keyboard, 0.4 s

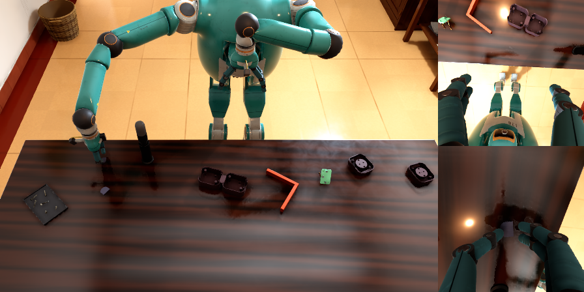R -458 1148 892, -2 100 9, -21 -10 97, 24, tips 0 -21 146, 12 20 146, -12 20 146. L 87 850 968, 0 100 0, -100 0 -1, 126, tips 0 75 145, 12 -74 147, -12 -74 147. Base. Camera 1935, 1 77 64, 100 -1 0

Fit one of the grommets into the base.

R> d1 f8
